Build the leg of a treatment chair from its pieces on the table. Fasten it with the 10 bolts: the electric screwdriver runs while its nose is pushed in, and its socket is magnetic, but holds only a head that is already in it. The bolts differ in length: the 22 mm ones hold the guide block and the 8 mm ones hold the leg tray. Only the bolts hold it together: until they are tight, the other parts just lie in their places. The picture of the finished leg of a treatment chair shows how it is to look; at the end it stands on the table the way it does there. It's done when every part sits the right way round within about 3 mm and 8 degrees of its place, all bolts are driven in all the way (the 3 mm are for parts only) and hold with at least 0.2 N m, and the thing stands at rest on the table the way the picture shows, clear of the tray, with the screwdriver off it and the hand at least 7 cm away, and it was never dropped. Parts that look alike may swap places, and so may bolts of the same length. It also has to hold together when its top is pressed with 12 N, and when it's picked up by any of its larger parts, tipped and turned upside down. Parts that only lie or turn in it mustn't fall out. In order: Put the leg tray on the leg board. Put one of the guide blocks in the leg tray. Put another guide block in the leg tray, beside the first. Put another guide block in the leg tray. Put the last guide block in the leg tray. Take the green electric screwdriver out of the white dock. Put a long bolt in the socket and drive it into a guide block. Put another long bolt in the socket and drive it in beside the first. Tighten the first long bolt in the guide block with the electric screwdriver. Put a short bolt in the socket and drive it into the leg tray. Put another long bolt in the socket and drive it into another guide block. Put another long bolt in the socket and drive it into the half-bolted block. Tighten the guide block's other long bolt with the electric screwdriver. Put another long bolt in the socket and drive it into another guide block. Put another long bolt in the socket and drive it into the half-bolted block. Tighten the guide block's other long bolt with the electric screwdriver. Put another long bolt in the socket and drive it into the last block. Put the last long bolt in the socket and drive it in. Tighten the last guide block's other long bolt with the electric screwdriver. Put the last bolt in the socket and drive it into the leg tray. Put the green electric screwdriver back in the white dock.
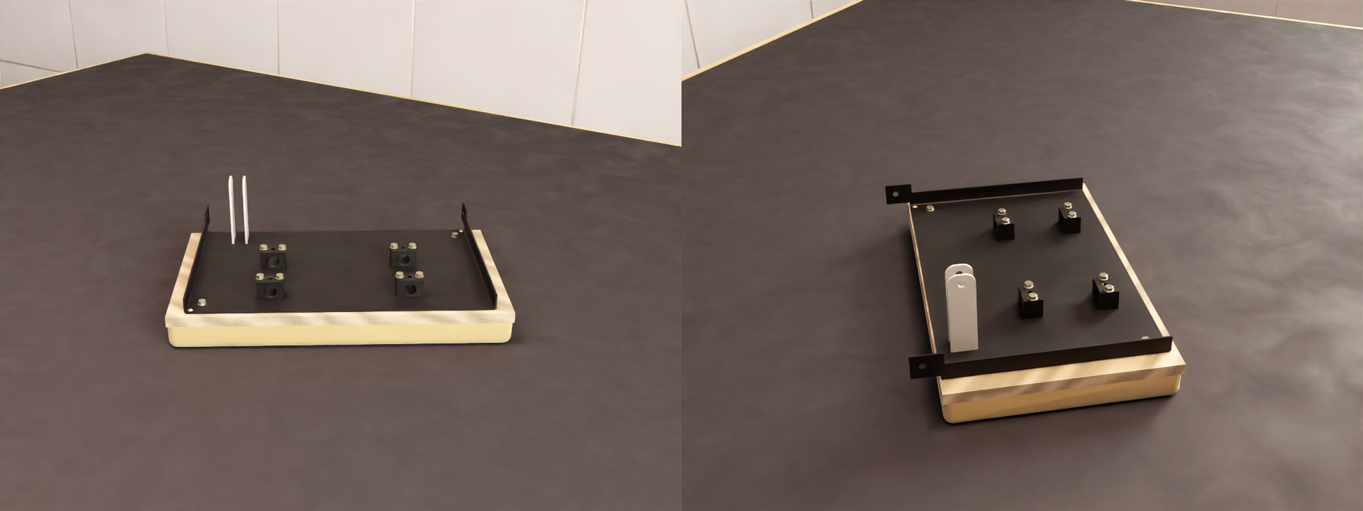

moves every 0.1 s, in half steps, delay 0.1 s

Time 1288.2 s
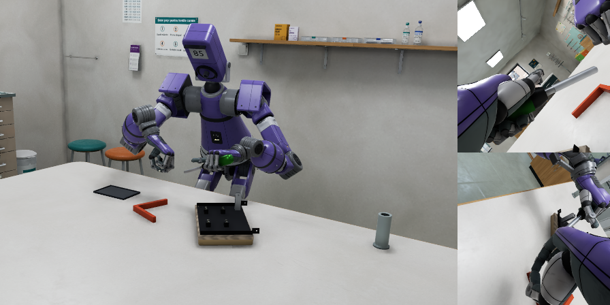C513 R443617651483596477598514486000t518541605i519554607m506544568r490541561e405601721 L487610620464574443567563540000t566405579i521469572m505472561r490475554e566618706

R538500487491426506500e508452466
R536500488491426506500e504442467
R538498487490426504500e508434464
R536498486490428502500e518436464
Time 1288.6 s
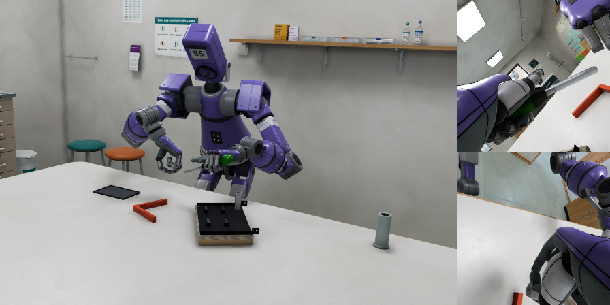C513 R451617648494594465591519536000t518541605i519554607m506544568r490541561e406590714 L487609620464574443567563540000t566405579i521469572m505472561r490475554e566618706

R536498484492430499500
R540498483492436499500e545456466
R538500485494450499500
R527496489494472501500
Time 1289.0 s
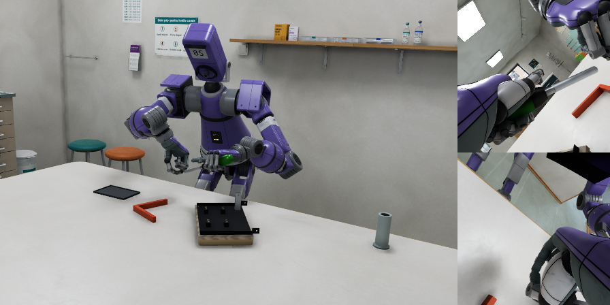C513 R460617645511591461565523572000t518541605i519554607m506544568r490541561e414581707 L487610620464574443567563540000t566405579i521469572m505472561r490475554e566619706

R515496493498488500500
hold
R502498500500498500500
Re496494501
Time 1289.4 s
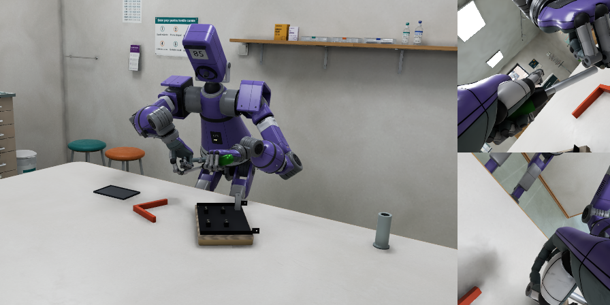C513 R463616643515591461559524577000t518541605i519554607m506544568r490541561e417579706 L487609620464574443567563540000t566405579i521469572m505472561r490475554e566618706

hold
R498500500
hold
hold
hold
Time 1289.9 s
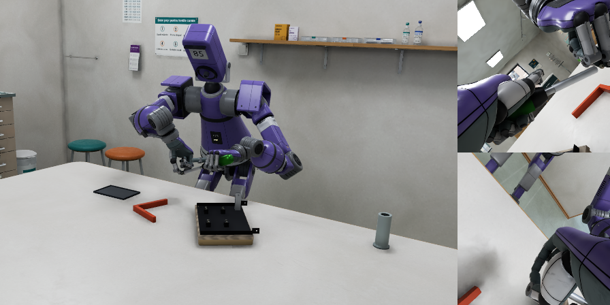C513 R463616643515591461558524578000t518541605i519554607m506544568r490541561e416578706 L487610620464574443567563540000t566405579i521469572m505472561r490475554e566618706

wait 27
R502500498t500505498i500497499
R505498495t501508495i501493497m500500499r500500499
R507496495t502511493i502491495m500501498r500501498
R508494497m500500497r500501497
R508494497t502511493i502490494m500500497
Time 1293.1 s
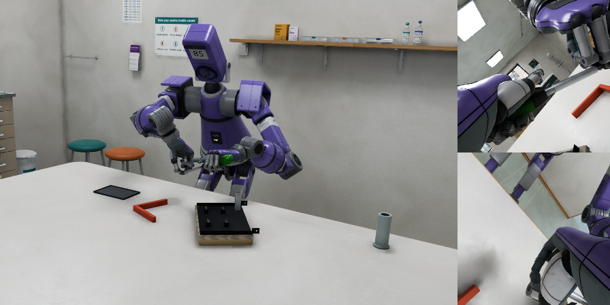C513 R464615642515591461558524578000t518542605i520554608m507544566r490542559e418578705 L487610620464574443567563540000t566405579i521469572m505472561r490475554e566618706

R510494496m500501497r500501498
R511496494t501506497i501491494
R513494494t501503499i501494496m500501500
R513492494t501501501i501496498m500499503r500499502 L496502503500500498500
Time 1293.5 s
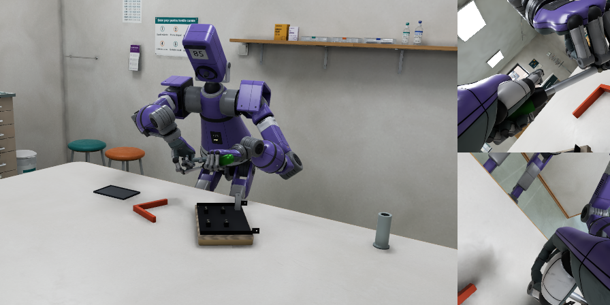C513 R465615642515591461558524578000t517543604i519553608m507545563r490543557e420577704 L487609619464574443567563540000t566405579i521469572m505472560r490475554e567618706

R513492496m500499504r500498503
R515492495t500502499
R515494493t500503499i501496498m500500502
R513494494t500504498
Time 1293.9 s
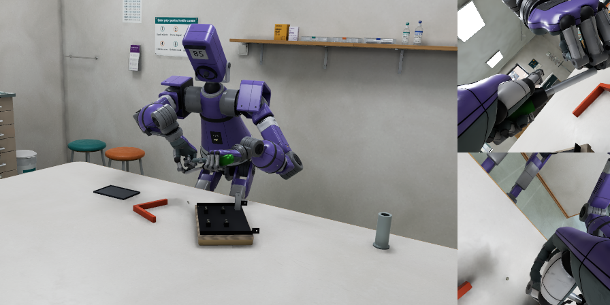C513 R467614641515591461558524578000t519543605i520552607m507544567r490541559e422575704 L487609619464574443567563539000t566405579i521469572m505472560r489475553e567618706

R509496494e506488497
R506500497t499505498i500495497m500500499
R494506501
R490508504t500506497i501494496r500501499e485500505
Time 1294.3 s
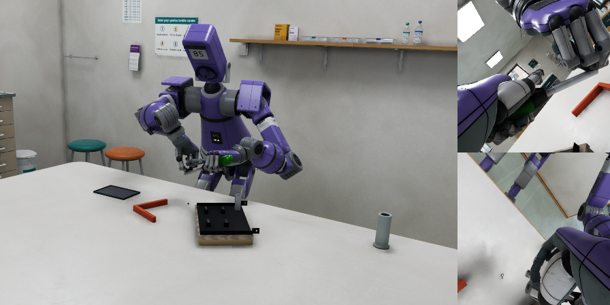C513 R468613640515591461558524578000t519543605i519552607m507544567r490541560e422574703 L487610619465574443568563539000t566405579i521469572m505472560r489475553e566619706

R487510506i501493496m500500499
R489508506t500507496
Rt501508496i502492495m500500498r500500499
Rt501508495
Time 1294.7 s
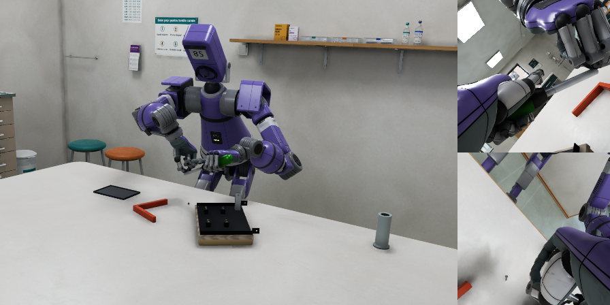C513 R466614641515591461558524578000t518543605i519552607m507544566r490542559e419574704 L487610620465574442568563539000t566405579i521469572m505472560r489475553e566619706

Rt501509495i502491495r500500498
Ri502490494m500501499
Rt501510494m500501499r500501499
Rm500501499r500501499
Rm500500499
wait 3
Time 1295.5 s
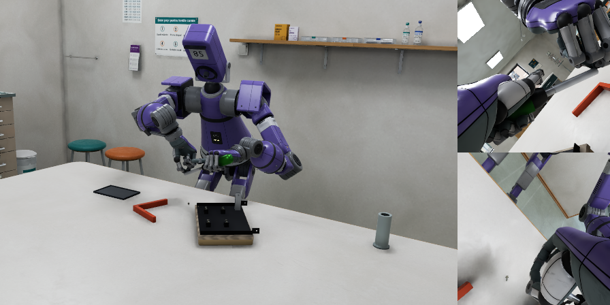C513 R466614641515591461558524578000t519543605i520552607m507545563r490543556e419574704 L487610620465574442568563539000t566405579i521469572m505472560r489475553e566619706

hold
R498498502t500507495i501493495m500500501r500499501 L504494499
R497488505t500499499i500500498m500499505r500498505 L510490496
R496474511t499491501i499508500m500498506r500497507 L519484493
R495460519t499489502i499509501m500499509r500499505 L528480487
R493462519r500499506 L529464489502502500500
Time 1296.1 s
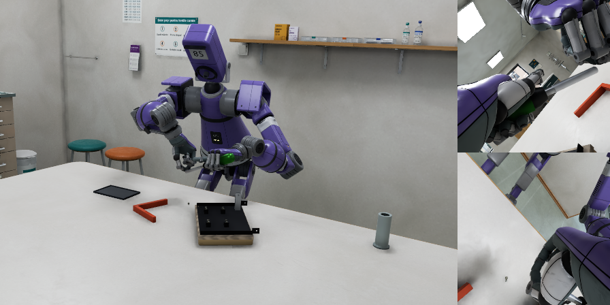C513 R465610643515591461558524578000t518539605i519556607m507543569r490540562e417573705 L489608618464574443567563539000t566405579i521469572m505472561r489475554e569616705

R494470513r500500504 L525444494499504496500
R497484507t500499500 L525424502494510487500
L526414512488518480500
L536408522481526471500
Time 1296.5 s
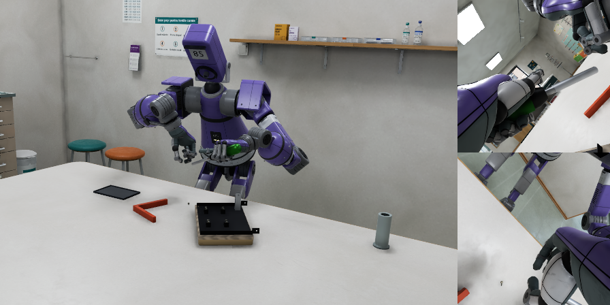C513 R464605645515591461558524578005t517532607i518561608m507543574r490540566e415572705 L495596617466574442572560534000t566405579i521469572m505472561r489475554e575606700

L546412531474532466500
R500500500 L555424535467536461500
L557440539465540461500
L562452542461542462500
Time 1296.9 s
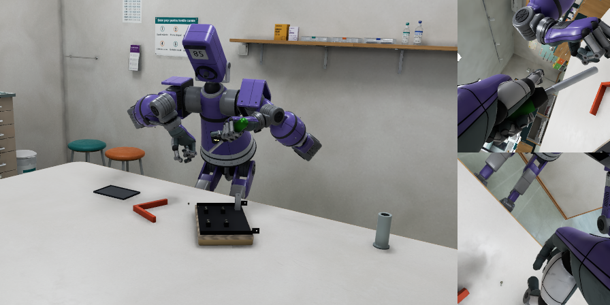C513 R464605645515591461558524578005t517532607i518561608m507543574r490540566e415572705 L504579623469569435590544505000t566405579i521469572m505472561r490475554e586591700

L566462543457542465500e538474534
L569472545454542467500
L568482543453540472500
L570488539451540474500
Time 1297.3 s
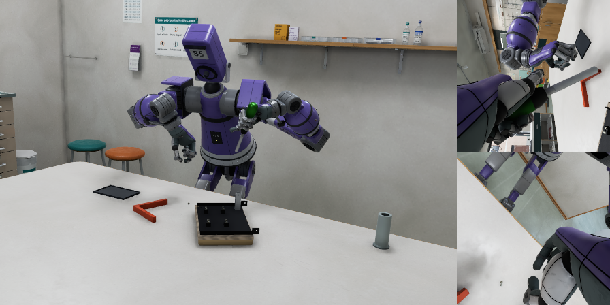C513 R464605645515591461558524578005t517532607i518561608m507543574r490540566e415572705 L516572631465557426594521472000t566405579i521469572m505472561r490475554e592588706

L565492534454536479500
L553496525465530486500
L538502518476520490500
L520504509489510494500
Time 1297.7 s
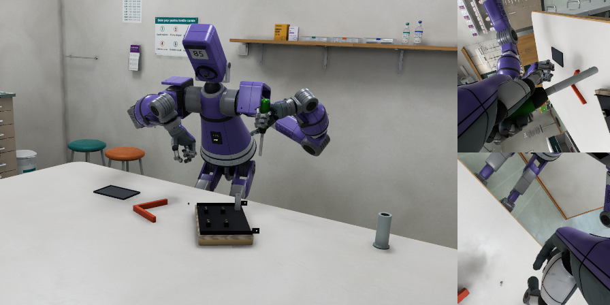C513 R464605645515591461558524578005t517532607i518561608m507543574r490540566e415572705 L529568638450535421583493445000t566405579i521469572m505472561r490475554e593595712

hold
L502500500
L502500500
hold
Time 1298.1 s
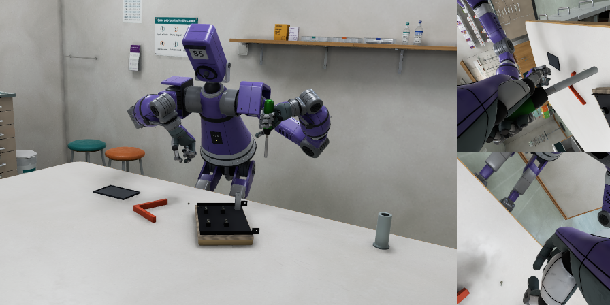C513 R464605645515591461558524578005t517532607i518561608m507543574r490540566e415572705 L530569639449534421581490443000t566405579i521469572m505472561r490475554e592595712

hold
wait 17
R500496498500502500500
R499488496502508498500
R500480486505520495500
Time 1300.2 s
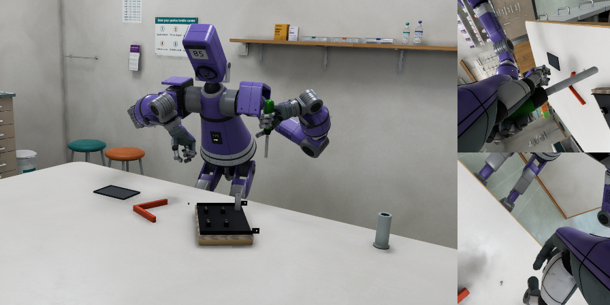C513 R464604645514591461560523577005t517532607i518561608m507543574r490540566e415572705 L531569639449534421582490443000t566405579i521469572m505472561r490475554e592595712

R497472470509538492500
R497478456512554488500
R495494444513568484500
R492514441513570482500
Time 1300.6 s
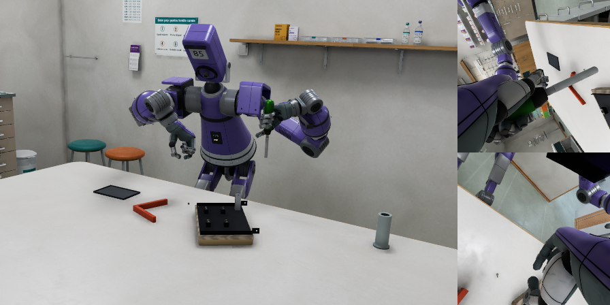C513 R463600637509593464584512552005t517532607i518561608m507543574r490540566e418569704 L531569639449534421582490443000t566405579i521469572m505472561r490475554e592595712

R491534447509562482500
R493544461506546485500e491526506
R496540476503528491500
R498528488499514496500
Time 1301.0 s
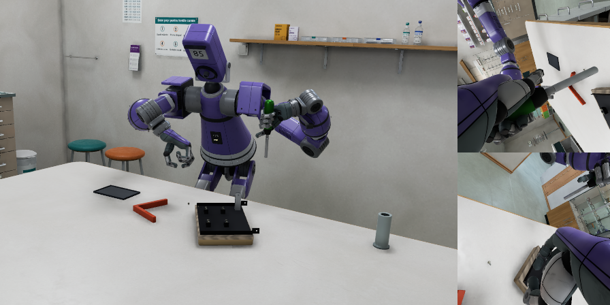C513 R462608628507594467598500521005t517532607i518561608m507543574r490540566e417573705 L531569639449534421582490443000t566405579i521469572m505472561r490475554e592595712

hold
hold
hold
hold
hold
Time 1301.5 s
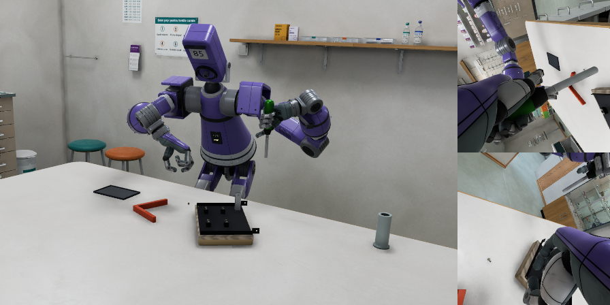C513 R462609628507594466598500519005t517532607i518561608m507543574r490540566e417575705 L531569639449534421582490443000t566405579i521469572m505472561r490475554e592595712

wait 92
R498490500
R498476500
R500468500
R500470500
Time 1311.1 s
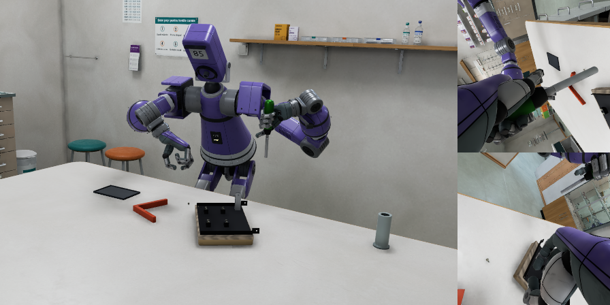C513 R461605628507594466598500519005t517532607i518561608m507543574r490540566e417573705 L531569639449534421582490443000t566405579i521469572m505472561r490475554e592595712

R500482500
hold
R500498502
hold
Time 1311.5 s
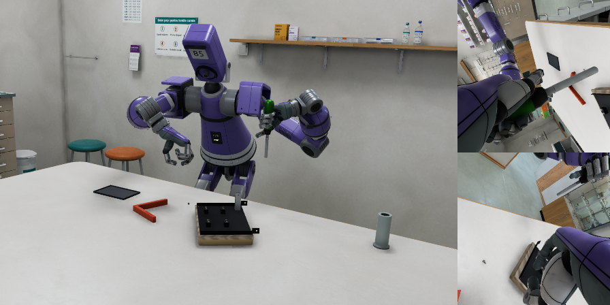C513 R462603628507594466598500519005t517532607i518561608m507543574r490540566e417572705 L531569639449534421582490443000t566405579i521469572m505472561r490475554e592595712

R500500500
hold
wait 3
B500501500
B500503499
